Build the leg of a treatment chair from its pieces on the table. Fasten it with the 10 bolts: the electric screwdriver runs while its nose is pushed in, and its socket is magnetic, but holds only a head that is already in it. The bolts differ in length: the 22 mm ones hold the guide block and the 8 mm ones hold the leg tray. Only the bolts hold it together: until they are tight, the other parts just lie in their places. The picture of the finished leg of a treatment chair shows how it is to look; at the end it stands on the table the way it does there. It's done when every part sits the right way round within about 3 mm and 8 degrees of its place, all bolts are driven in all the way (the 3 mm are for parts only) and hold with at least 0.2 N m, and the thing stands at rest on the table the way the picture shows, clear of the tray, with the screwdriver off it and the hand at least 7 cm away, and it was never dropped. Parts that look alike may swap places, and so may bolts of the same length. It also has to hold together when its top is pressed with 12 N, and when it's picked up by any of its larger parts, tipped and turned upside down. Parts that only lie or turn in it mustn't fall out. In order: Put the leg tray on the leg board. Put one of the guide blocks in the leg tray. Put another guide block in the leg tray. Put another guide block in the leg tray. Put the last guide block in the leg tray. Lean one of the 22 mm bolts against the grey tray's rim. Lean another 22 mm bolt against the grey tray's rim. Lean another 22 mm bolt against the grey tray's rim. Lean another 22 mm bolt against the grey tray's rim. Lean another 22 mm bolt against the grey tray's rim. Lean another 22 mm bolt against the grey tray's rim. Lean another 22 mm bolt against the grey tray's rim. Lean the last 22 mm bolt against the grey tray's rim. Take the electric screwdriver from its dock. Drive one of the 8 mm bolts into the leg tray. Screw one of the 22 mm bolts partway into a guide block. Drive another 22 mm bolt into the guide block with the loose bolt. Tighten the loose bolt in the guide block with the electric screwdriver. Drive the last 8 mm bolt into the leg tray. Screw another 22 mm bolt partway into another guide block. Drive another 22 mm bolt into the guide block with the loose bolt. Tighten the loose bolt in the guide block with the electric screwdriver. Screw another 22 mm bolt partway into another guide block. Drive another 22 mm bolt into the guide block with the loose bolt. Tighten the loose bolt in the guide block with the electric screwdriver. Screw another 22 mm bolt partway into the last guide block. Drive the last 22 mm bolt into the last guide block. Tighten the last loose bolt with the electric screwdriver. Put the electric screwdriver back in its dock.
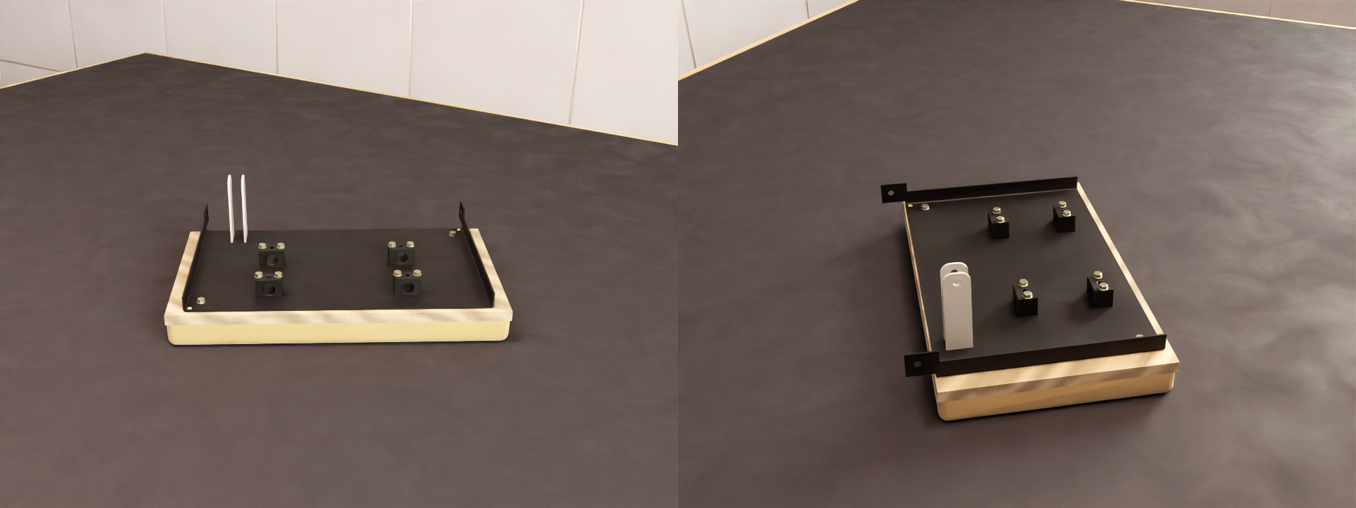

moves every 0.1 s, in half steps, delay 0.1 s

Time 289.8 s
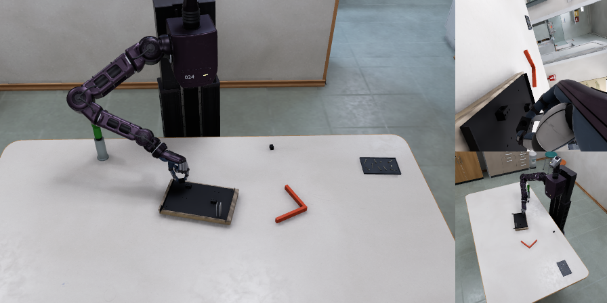C541 R461811562519584449598479503008t513525604i513554604m506537556r491535550l482534545e371751605

R620500490480528521500
R614504490477524524500
R604510492477522524500t500504499
R584516495478518521500
R553528499485512512500
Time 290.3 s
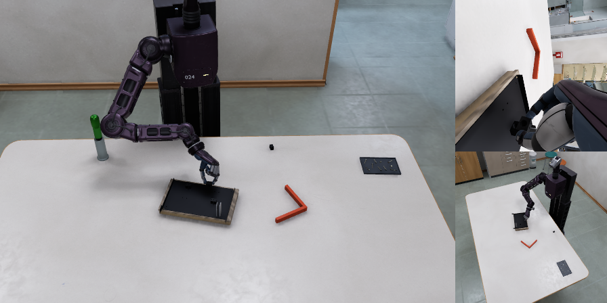C541 R486812559493576436599496484008t513525604i513554604m506537556r491535550l482534545e399774595

R525532499491506505500
R507524502
R503508501498500501500
hold
hold
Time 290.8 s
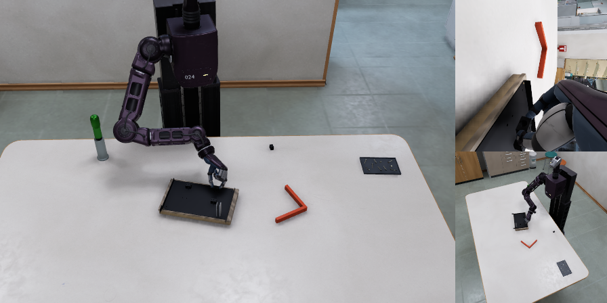C541 R491816559487572432598499480008t513525604i513554604m506537556r491535550l482534545e409780596

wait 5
R503502501498500501500
R504506505494498500500
R505512507489498500500
R505516509489498500500
R505514507492498501500
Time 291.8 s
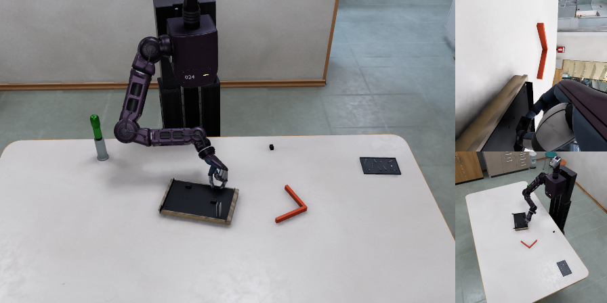C541 R491818560487569429598498481008t513525604i513554604m506537556r491535550l482534545e410781597

R503512503
R503510501498500501500i500496500e501502497
hold
R503502501
Rt500505499i501495499
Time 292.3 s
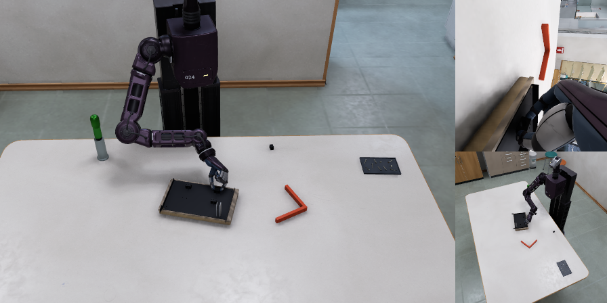C541 R492820560487567427598498482008t513525604i513555605m506537556r491535550l482534545e410783598

R501500502
Ri501494498
hold
hold
Rt500504499i500496499
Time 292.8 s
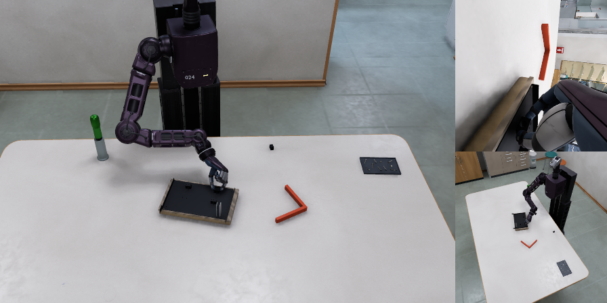C541 R491820560487567427598498482008t513525604i513554605m506537556r491535550l482534545e410783598

Rt500501500i500499500
Rt500499500i500502500
Rt500497500i500503500
Rt500498500
hold
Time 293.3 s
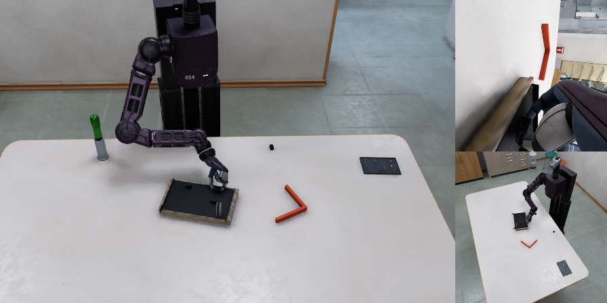C541 R491820560487567427598498482010t513523604i513556605m506537556r491535550l482534545e410783598

Rt500496500i500503500m500500503r500500502l500500501
Ri500504500m500500504r500500503l500499503
Rt500496500m500500505
Rr500500503l500499502
R503498501m500500502l500499502
R503484501m500500501l500500501
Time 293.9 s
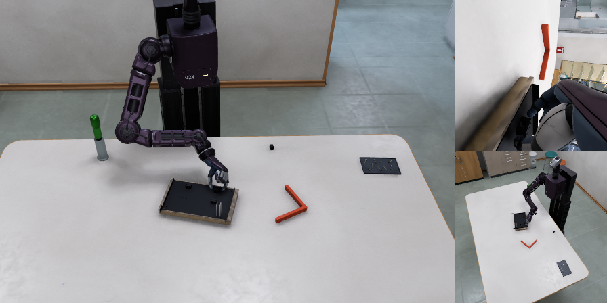C541 R491820560487567427598498482018t512518604i513561605m506537561r491534553l482533548e410783598

R503470501r500500501l500500501
R502462499m500500501l501500501
R502464499r500500501
R501476502
hold
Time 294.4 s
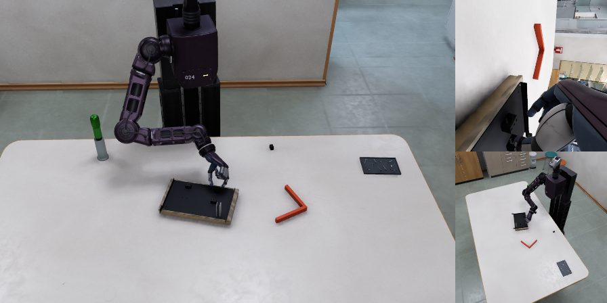C541 R492814560488567427598498482018t512518604i513561605m506537562r491534555l482533550e410781597

hold
hold
hold
R503500501
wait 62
R502494499
R502484499
R502476499
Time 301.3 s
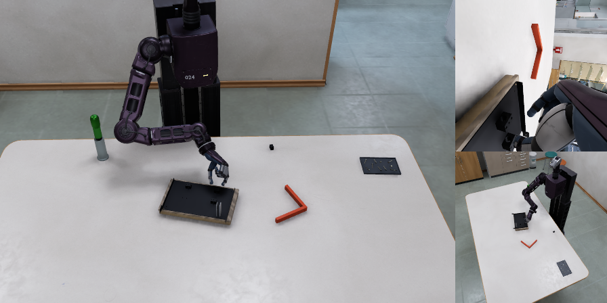C541 R492812560487567427598498482018t512518604i513561605m506537562r491534555l482533550e410781596

R503474501
R501480502
hold
hold
hold
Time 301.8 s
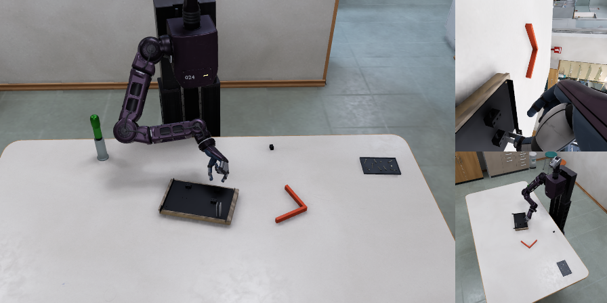C541 R491808560487567427598498482018t512518604i513561605m506537562r491534555l482533550e410780595

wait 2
B500502500
R503498501 B499506500
B498513500
B497521500
B496528500
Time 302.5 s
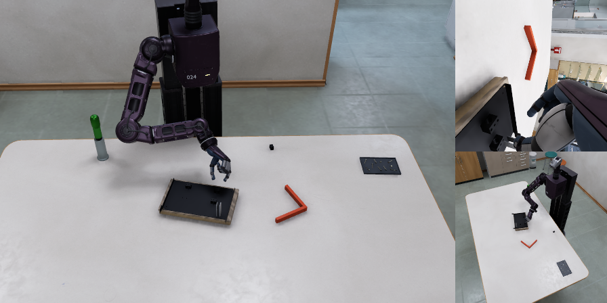C541 R495807561488567427598498482018t512518604i513561605m506537562r491534555l482533550e412780596

B495535500
B494541500
R501500502 B493547500
B492552501
B491558501
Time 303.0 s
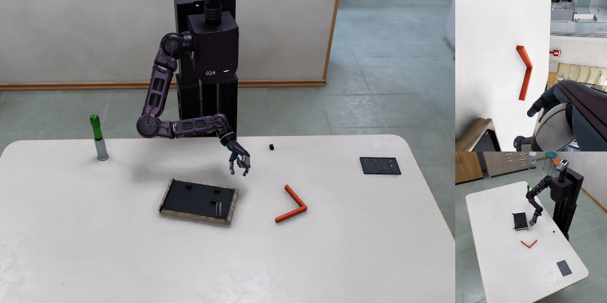C541 R514807569487567427598498482018t512518604i513561605m506537562r491534555l482533550e430780603

B491562500
B490566500
B490569500
B489571501
B489574500
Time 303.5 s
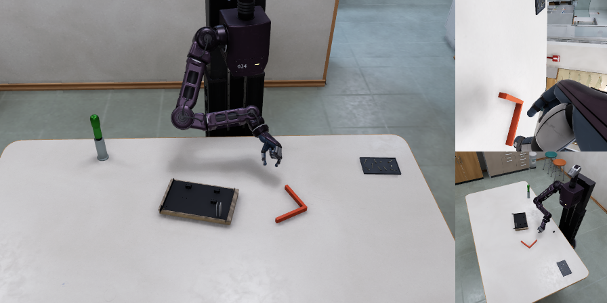C541 R546807582488567427598498482018t512518604i513561605m506537562r491534555l482533550e460780615

B489574500
B489575500
B489576501
B489574501
B489573501
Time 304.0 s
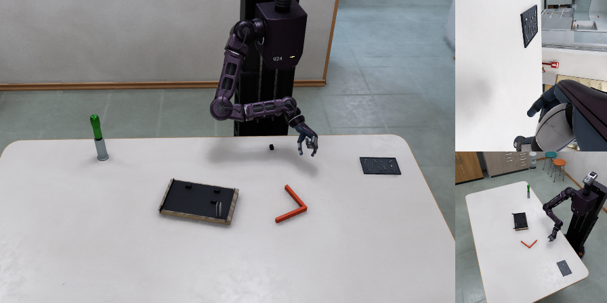C541 R582807597488567427598498482018t512518604i513561605m506537562r491534555l482533550e497780630

B490570500
B490567500
B491563500
B491558501
B492554500
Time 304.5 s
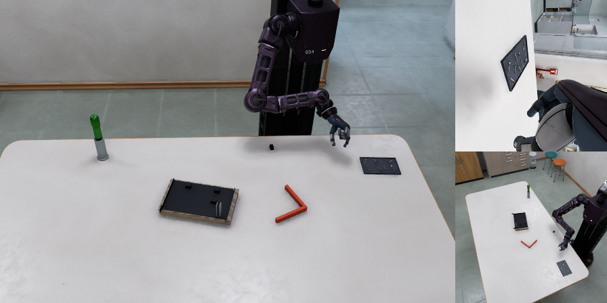C541 R616807610488567427598498482018t512518604i513561605m506537562r491534555l482533550e531780643

B492549500
B494543500
B495536500
B496530500
B496523500
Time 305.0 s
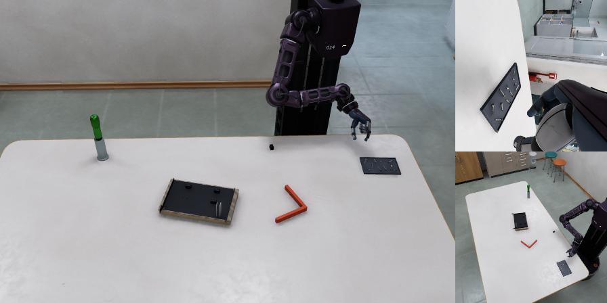C541 R637807619488567427598498482018t512518604i513561605m506537562r491534555l482533550e553780653

B497516500
B499508500
hold
hold
hold
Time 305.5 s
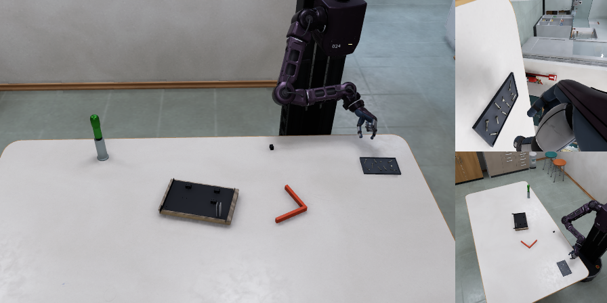C541 R642807621488567427598498482018t512518604i513561605m506537562r491534555l482533550e560780655

hold
hold
hold
hold
hold
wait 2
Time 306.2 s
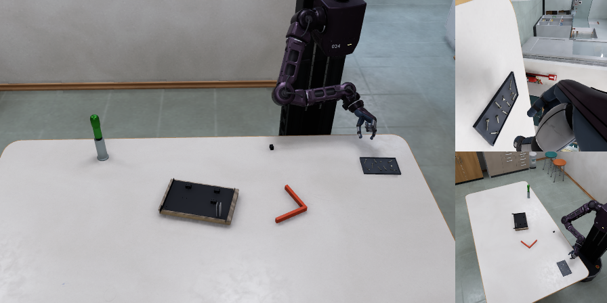C541 R642807621488567427598498482018t512518604i513561605m506537562r491534555l482533550e560780655

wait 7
R501498502
R496482501500502500500
R488462502500504500500
R460452503497514499500
R429454504495524498500
R405468503496532495500e442522559
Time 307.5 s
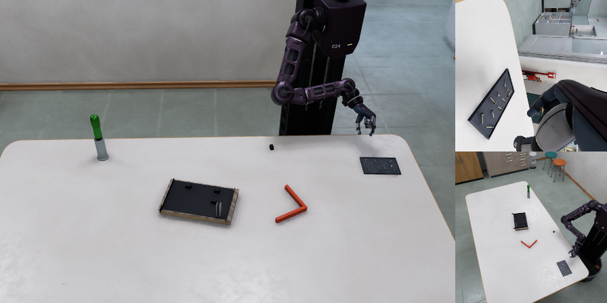C541 R639802621486567427598498479018t512518604i513561605m506537562r491534555l482533550e558778655

R394482503500536494500e441546602
R389494502502540495500e450554625
R389500502505540496500e460544623
R393506505509540495500e474538622
R397510506511540496500e494536623
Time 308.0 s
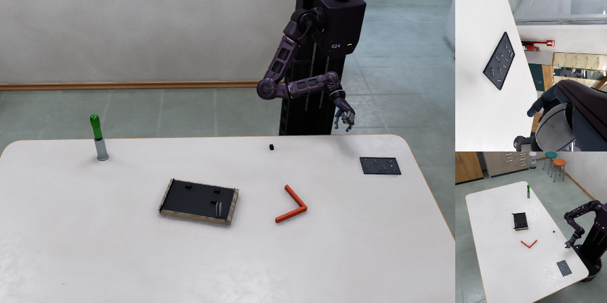C541 R613797623469569434587493452018t512518604i513561605m506537562r491534555l482533550e546786676

R400512507514540497500e514534619
R400516507514540499500e528532611
R400520509511540502500e532526599
R399524510510540505500e533518586
R397526510507542506500e542514580
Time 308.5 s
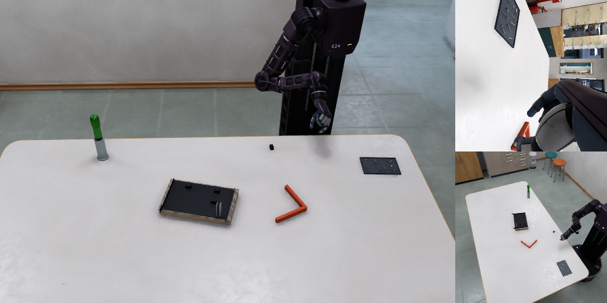C541 R587801626454576455567497426018t512518604i513561605m506537562r491534555l482533550e548793703

R397530510504542505500e554514578
R396538513500542506500e557512574
R396544515499542509500
R403548514497538510500
R413552513495536508500
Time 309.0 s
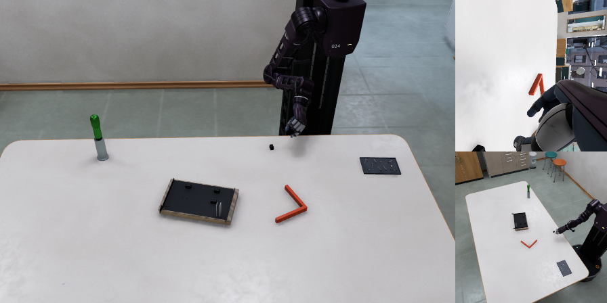C541 R561808630439575475539502408018t512518604i513561605m506537562r491534555l482533550e558796720

R438552511494526507500
R466548507e503496518
R488534502499506503500
hold
hold
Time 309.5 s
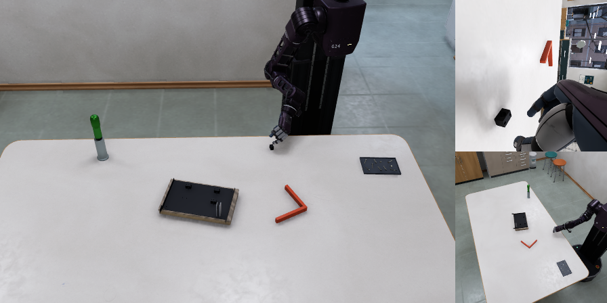C541 R547819633432572485522500402018t512518604i513561605m506537562r491534555l482533550e559795726

hold
hold
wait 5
R501506497
R502520495500498500500
R503530492
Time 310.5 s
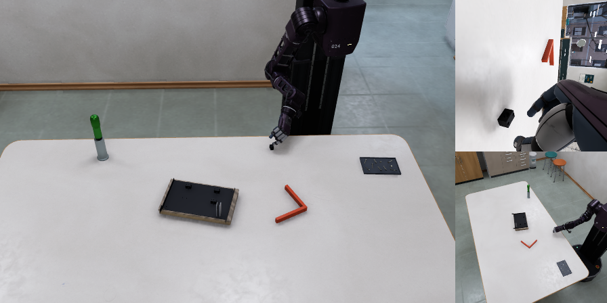C541 R547820633432572485521500402018t512518604i513561605m506537562r491534555l482533550e559795726

R503532492
R504526494e496498495
R506520498
R504514499e486496497
R502508499
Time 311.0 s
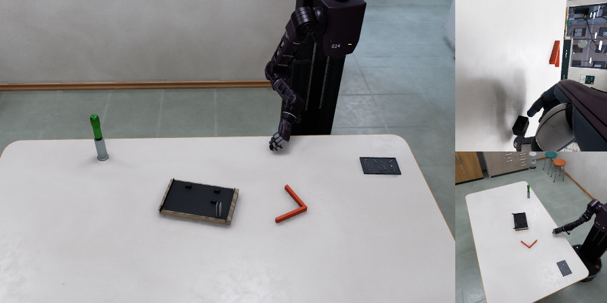C541 R548827632432572485522500402018t512518604i513561605m506537562r491534555l482533550e560795725

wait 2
Rt500501500i500499500
Rt500505499i500495499m500500498r500500499l500500499
Rm500500497r500500497l500500498
Rt500505500
Ri500497500m500500497l500500498
